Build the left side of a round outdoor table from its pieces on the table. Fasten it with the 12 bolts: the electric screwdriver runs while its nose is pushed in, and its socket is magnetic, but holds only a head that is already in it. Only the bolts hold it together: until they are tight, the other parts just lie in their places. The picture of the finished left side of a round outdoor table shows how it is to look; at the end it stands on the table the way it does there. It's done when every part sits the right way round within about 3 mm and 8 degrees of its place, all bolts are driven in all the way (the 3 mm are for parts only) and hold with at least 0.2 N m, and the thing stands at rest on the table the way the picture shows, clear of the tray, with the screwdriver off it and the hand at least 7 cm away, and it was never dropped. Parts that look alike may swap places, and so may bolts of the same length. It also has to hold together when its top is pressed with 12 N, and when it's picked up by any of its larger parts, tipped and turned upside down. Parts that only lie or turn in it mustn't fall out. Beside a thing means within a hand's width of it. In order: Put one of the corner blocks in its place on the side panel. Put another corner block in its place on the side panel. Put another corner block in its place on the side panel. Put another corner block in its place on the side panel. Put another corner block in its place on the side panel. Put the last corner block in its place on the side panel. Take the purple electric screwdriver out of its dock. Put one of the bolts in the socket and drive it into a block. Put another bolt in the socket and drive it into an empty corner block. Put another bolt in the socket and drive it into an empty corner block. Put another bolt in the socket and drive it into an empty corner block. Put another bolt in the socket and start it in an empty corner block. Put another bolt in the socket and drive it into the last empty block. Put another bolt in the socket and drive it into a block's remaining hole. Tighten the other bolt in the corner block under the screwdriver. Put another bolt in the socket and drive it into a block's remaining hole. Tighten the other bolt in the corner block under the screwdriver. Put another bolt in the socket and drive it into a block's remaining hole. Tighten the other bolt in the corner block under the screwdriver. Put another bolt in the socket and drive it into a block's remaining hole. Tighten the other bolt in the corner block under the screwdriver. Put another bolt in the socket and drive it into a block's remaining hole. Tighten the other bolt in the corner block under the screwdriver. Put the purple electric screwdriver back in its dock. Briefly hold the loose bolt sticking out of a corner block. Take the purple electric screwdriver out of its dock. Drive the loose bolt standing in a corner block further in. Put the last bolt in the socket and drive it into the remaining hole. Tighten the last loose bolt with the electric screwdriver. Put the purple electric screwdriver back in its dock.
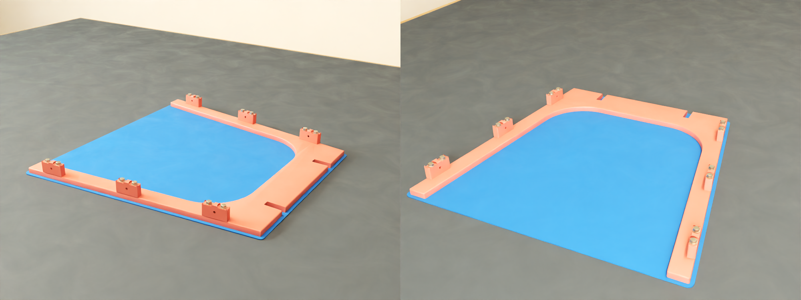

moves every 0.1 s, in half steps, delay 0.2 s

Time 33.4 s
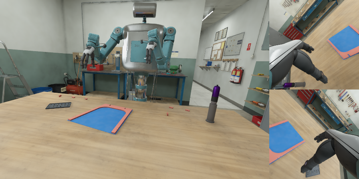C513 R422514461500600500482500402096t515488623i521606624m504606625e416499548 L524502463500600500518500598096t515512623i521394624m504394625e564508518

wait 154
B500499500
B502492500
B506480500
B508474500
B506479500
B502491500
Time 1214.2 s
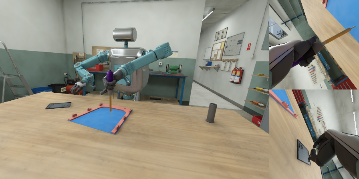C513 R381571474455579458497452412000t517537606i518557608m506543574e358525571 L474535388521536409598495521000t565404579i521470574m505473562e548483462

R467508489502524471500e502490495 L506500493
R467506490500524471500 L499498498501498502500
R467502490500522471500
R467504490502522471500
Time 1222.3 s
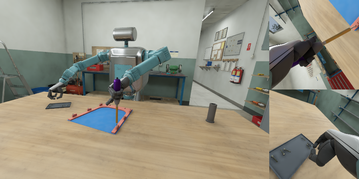C513 R355580466515596475417499444000t517537606i518557608m506543574e359523564 L485542372525536410597496526000t565404579i521470574m505473562e546490461

hold
L500500500
hold
L498502501
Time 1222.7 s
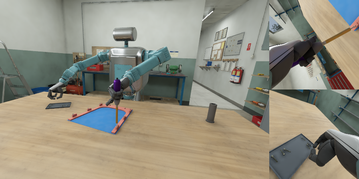C513 R355580466515596475417499444000t517537606i518557608m506543574e359523564 L485543372525536410597496526000t565404579i521470574m505473562e546490461

hold
L501500502
L501500502
L500504500
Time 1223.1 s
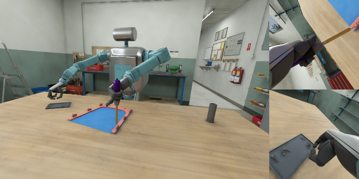C513 R355580466515596475417499444000t517537606i518557608m506543574e359523564 L485543372525536410597496526000t565404579i521470574m505473562e546490461

L498506501
L498506501
L501506502
L501506502
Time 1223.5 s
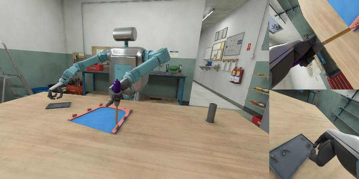C513 R355580466515596475417499444000t517537606i518557608m506543574e359523564 L485544372525536410597496526000t565404579i521470574m505473562e546491461

hold
L500502500
hold
L501502502
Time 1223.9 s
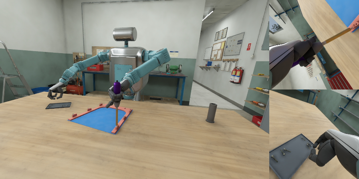C513 R355580466515596475417499444000t517537606i518557608m506543574e359523564 L485545372525536410597496526000t565404579i521470574m505473562e546492461

hold
L501502502
hold
hold
L500498500
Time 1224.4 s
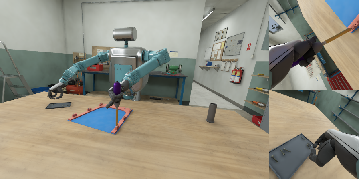C513 R355580466515596475417499444000t517537606i518557608m506543574e359523564 L485546372525536410597496526000t565404579i521470574m505473562e546493461

hold
hold
hold
hold
hold
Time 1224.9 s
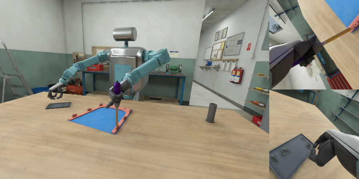C513 R355580466515596475417499444000t517537606i518557608m506543574e359523564 L485546372525536410597496526000t565404579i521470574m505473562e546493461

hold
hold
L500502500
L501506502
L501510502
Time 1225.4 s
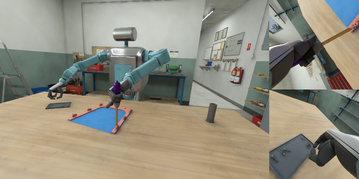C513 R355580466515596475417499444000t517537606i518557608m506543574e359523564 L485546372525536410597496526000t565404579i521470574m505473562e546493461

L500512500
L499512498
L502512499
L501512502
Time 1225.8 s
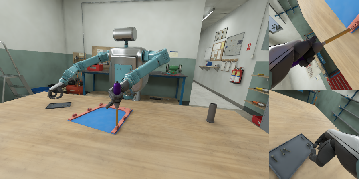C513 R355580466515596475417499444000t517537606i518557608m506543574e359523564 L485547372525537410597496526000t565404579i521471574m505473562e546493461

hold
hold
hold
L500508500
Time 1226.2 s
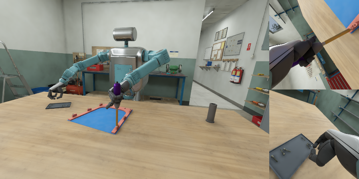C513 R355580466515596475417499444000t517537606i518557608m506543574e359523564 L485547372525537411597496526000t565404579i521471574m505473562e546494461

L499508498
hold
hold
L500508500
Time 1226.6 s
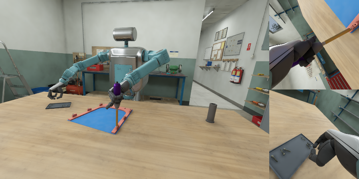C513 R355580466515596475417499444000t517537606i518557608m506543574e359523564 L485547372525537411597496526000t565404579i521471574m505473562e545494461

hold
L503508501
hold
L502508504
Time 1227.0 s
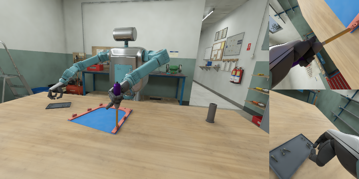C513 R355580466515596475417499444000t517537606i518557608m506543574e359523564 L485547371525537411597496526000t565404579i521471574m505473562e546494461

hold
hold
L499508503
hold
